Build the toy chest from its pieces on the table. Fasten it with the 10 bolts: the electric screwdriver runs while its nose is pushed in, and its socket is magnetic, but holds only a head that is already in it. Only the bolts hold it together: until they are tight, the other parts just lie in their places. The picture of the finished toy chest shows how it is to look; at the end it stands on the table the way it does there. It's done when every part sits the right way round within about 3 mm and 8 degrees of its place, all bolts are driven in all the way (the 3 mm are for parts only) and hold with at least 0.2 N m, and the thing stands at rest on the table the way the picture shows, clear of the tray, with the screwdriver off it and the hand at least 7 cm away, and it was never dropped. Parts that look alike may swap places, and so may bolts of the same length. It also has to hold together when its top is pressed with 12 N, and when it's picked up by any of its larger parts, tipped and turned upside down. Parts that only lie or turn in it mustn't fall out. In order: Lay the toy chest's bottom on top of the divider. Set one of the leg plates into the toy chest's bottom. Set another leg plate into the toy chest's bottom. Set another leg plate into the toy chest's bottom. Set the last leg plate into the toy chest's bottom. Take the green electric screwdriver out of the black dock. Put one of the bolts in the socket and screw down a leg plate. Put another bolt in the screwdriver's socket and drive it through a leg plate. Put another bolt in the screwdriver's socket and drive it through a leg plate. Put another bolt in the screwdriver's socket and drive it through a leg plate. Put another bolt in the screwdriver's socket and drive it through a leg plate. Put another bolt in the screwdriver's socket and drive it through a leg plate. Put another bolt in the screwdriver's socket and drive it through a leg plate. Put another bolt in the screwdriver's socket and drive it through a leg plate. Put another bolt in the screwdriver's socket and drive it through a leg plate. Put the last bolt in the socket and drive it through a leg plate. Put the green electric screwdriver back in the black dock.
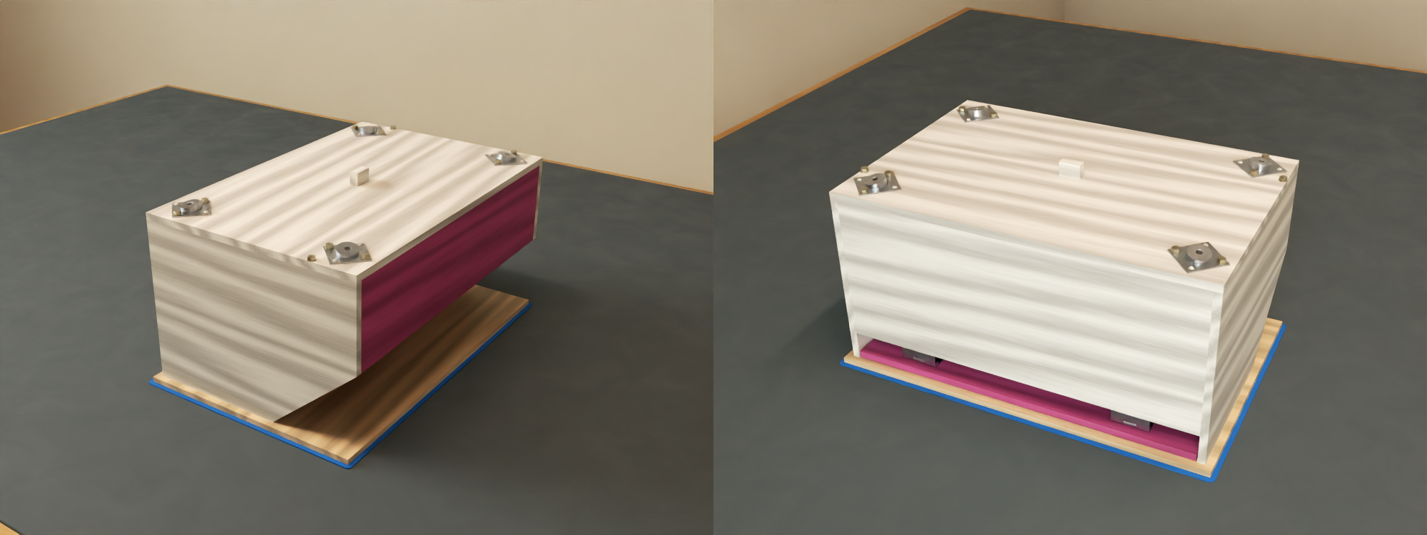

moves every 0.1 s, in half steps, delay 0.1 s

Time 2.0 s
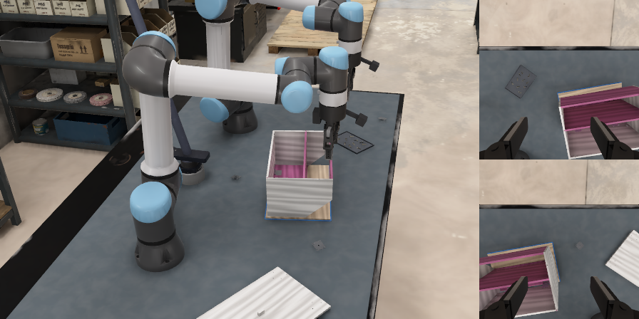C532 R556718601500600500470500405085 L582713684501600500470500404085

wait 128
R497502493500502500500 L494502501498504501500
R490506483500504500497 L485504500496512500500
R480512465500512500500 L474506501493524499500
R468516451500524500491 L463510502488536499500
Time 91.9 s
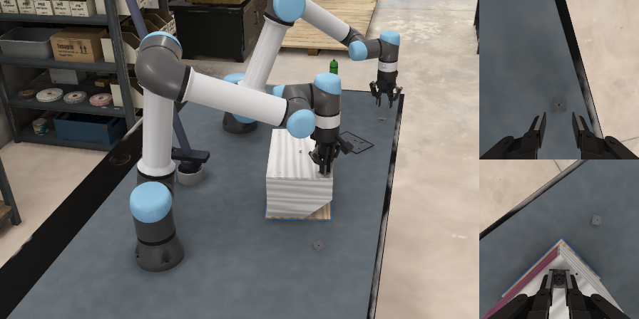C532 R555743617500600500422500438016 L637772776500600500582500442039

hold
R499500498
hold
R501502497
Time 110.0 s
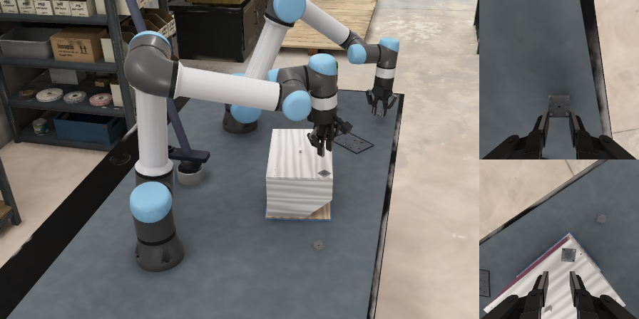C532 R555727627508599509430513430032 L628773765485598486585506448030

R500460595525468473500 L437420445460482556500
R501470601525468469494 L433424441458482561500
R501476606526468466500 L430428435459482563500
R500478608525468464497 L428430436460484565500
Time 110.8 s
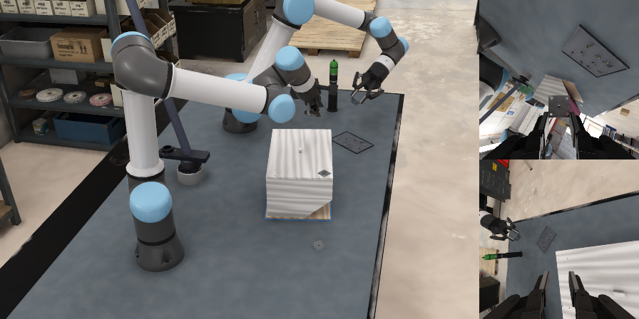C532 R555716672540577550486559420029 L598742738430534437570552451030

R510498608519474456503 L431440437464496570500
R512502607517478457503 L432440439466498569500
R516504601516482459497 L437442441471500560500
R519508588513486465500 L443448445475502547500
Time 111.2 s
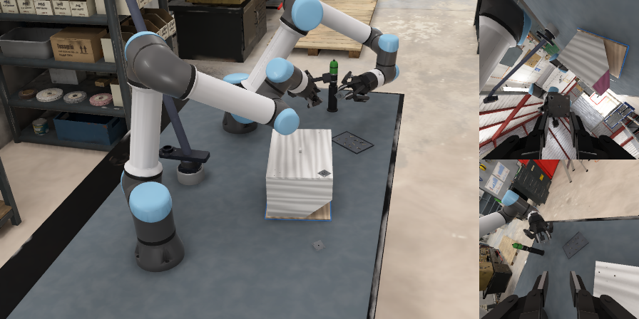C532 R558715695551557565518566427032 L583729725427485433543566438030

R519514570509490476500 L452458454483502534500
R517512551507494486500 L463468464490502520500
R512510534 L476480476493500510500
R508508518503500496500 L484488485497500504500
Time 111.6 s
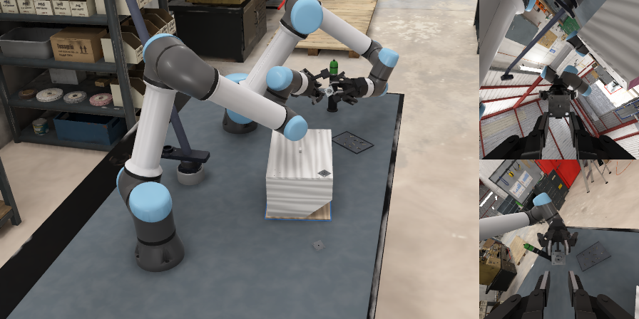C532 R561717707554548569529566431027 L575722717430466437531566431030

R503506507 L493496494
hold
hold
hold
hold
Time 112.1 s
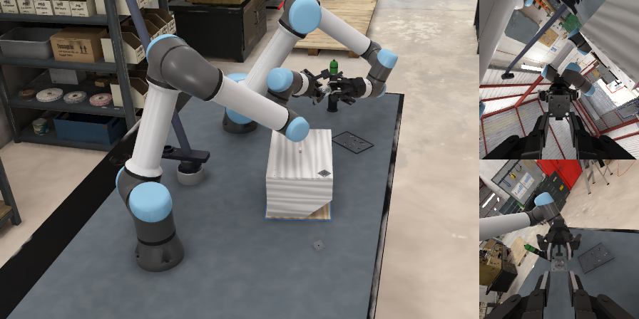C532 R562718708555547569530567432027 L574721716431466437530566431030

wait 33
R502504504502498499500
R504508509503498497503
R509514514503496497500
R513516518505496496500
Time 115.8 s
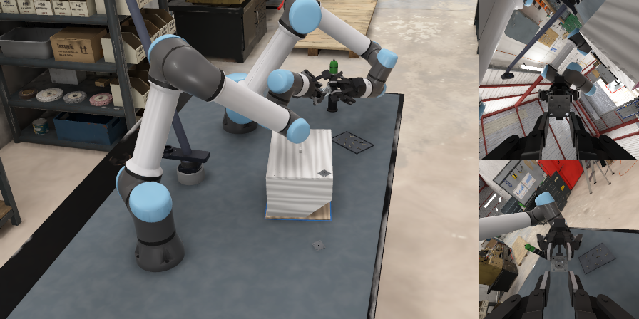C532 R562719709554545571531567433030 L574721716431466437530566431030

R515516517505496496496
R512514516503498497500
R508508512
R506504508
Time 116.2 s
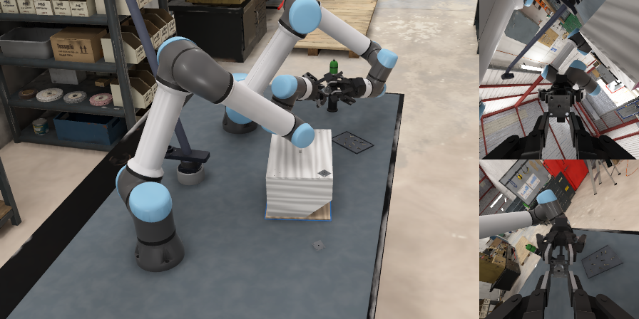C532 R565722712554543573534568435026 L574721716431466437530566431030

hold
hold
hold
hold
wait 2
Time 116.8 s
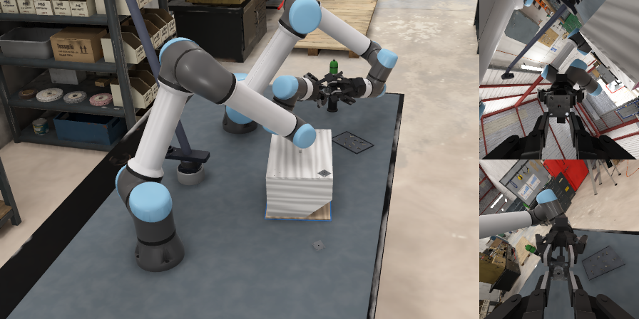C532 R566723713554542573535568435026 L574721716431466437530566431030

hold
R501500502
hold
R502502504
R504502505
R504502505
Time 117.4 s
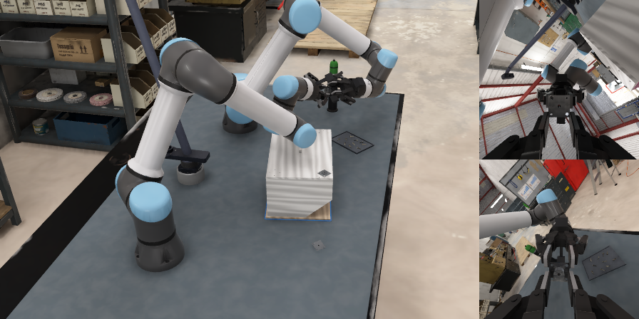C532 R566723714554543573534568435026 L574721716431466437531566431030

R500500500
hold
hold
R500498500
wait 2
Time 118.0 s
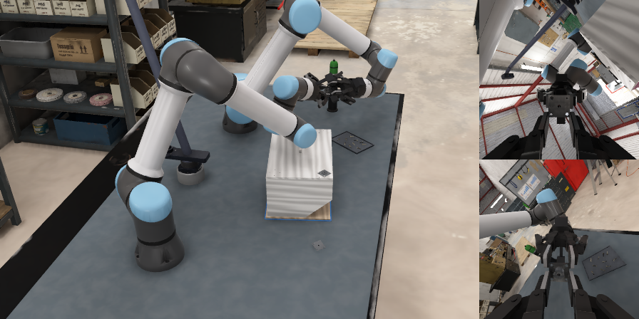C532 R566723714554542573534568435026 L574721716431466437530566431030

hold
hold
R500500500500500500495
hold
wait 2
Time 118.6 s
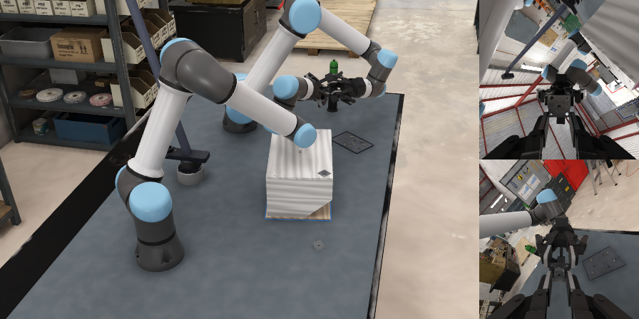C532 R566723714554542573535568435021 L574721716431466437530566431030

R500500500500500500494
hold
R500500500500500500492
R500500500500500500492
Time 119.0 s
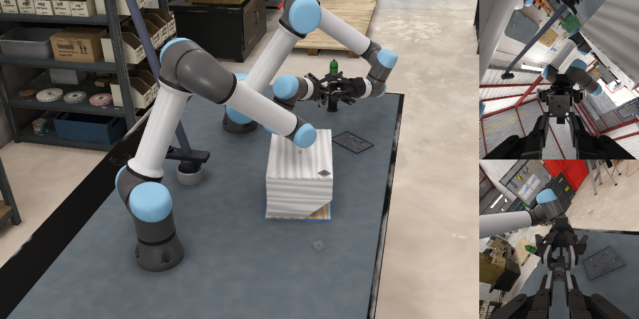C532 R566723714554542573534568435016 L574721716431466437531566431030

hold
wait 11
L500500500500500500514
L500500500500500500508
hold
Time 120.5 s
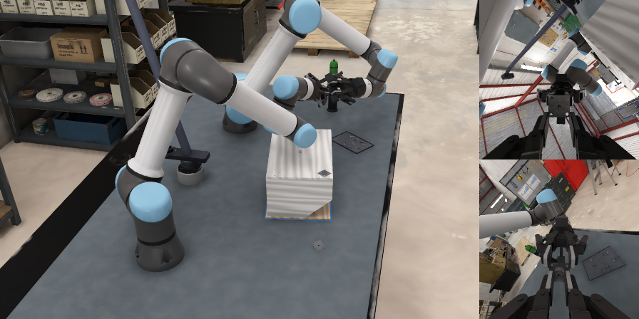C532 R566723714554542573534568435016 L574721716430466437530566431041

hold
hold
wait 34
R499500498 L501500502
R493498490 L503502505503500492500
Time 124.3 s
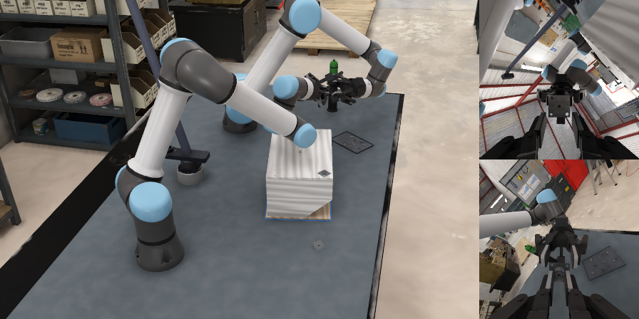C532 R566723714554542573534568435016 L574721716431466437530566431038

R485496476496498500500 L508504512505498482500
R473494457488496503500 L510504522510496469500
R464494442480496505500 L509504529514496454505
R456492424472494506500 L504500533517498441500
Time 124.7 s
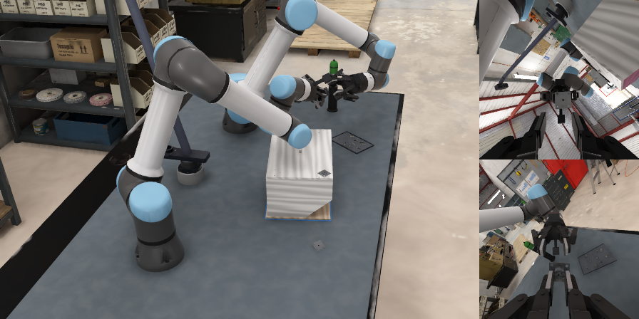C532 R561722705552548571535563431016 L576722720427486433546562436040

R452494410465492510500 L501496539521502431500
R447498405462488513500 L496492539523506425500
R446504404459488512500 L493490536523508425500
R446508402458488513500 L488488536525512425500
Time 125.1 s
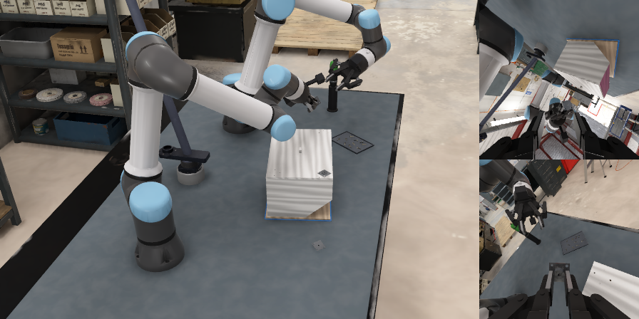C532 R550721685543568559538546420016 L575721729430534437571539442043

R446512404458486515500 L486488535527518426500
R446512402459484517500 L483484534530522427500
R446510402461484516500 L483484534531526428504
R447510401461484516500 L481484535534528431500
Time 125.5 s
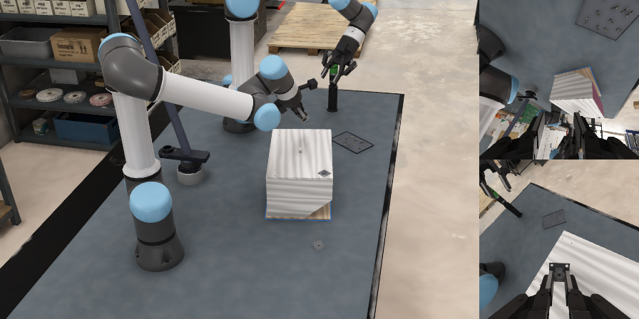C532 R538724665530585542543527414016 L573718737452577457576511436043

R447512401462484518500 L481484535536530435500
R448516403463484520500 L481482535537532441500
R446518402463482520500 L481478535536530446500
R447522405464482521500 L484480532533524456500
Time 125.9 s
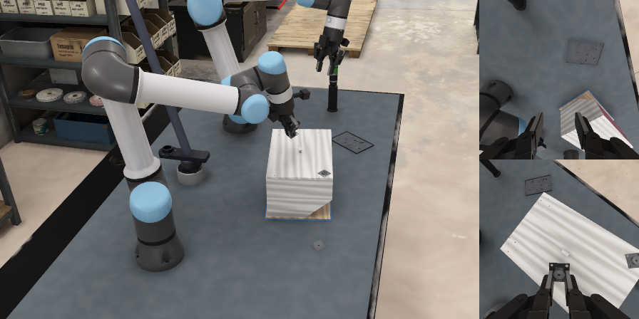C532 R527727643515596522552511415016 L569714744485598487562499421047

R450526411467484520500 L485484525525518469500
R454532420473486517500 L488490517516512482503
R462536432478488515500 L492492511509506491500
R474536448485492509500 L496496506505502497496
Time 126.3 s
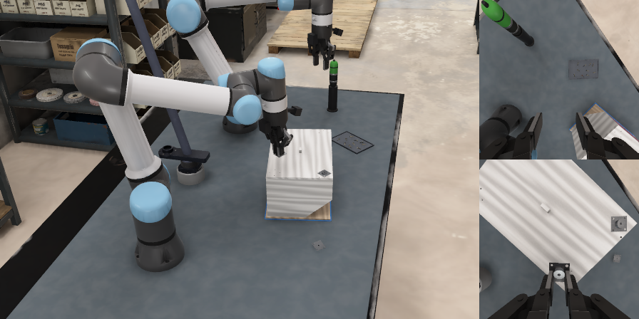C532 R517734627503600504560502420016 L567711748500600500554500416050

R482532466491496504500 L498500501502502499500
R490522483
R494514492498500501500 L500500500
R498506496
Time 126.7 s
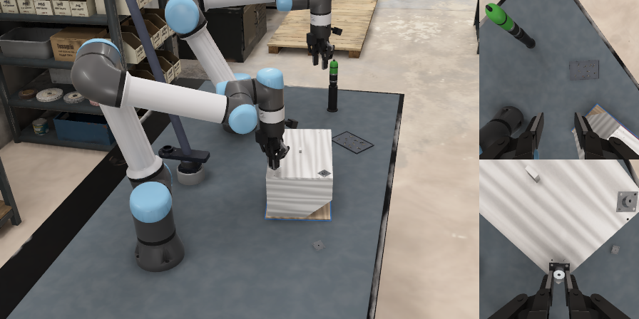C532 R515739622500600500561500421016 L566711749501600500554500416046

hold
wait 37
R500502500
R499510503
R499516503
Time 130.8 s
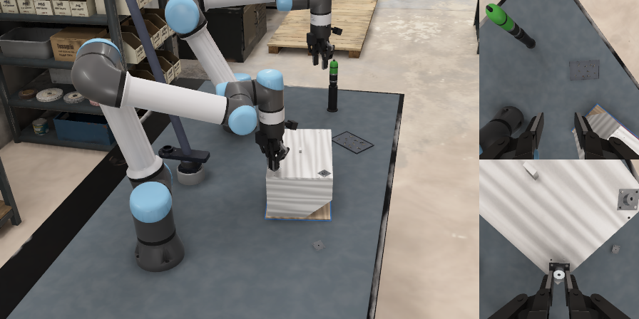C532 R515740622500600500561500421016 L566711749500600501554500416046

R499516503
R499514503
R501510502
hold
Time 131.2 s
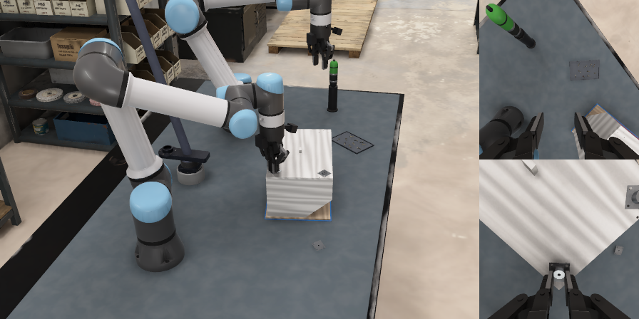C532 R514743622500600500561500421016 L566711749500600501554500416046

hold
R500500500
R498502501
hold
R500502500
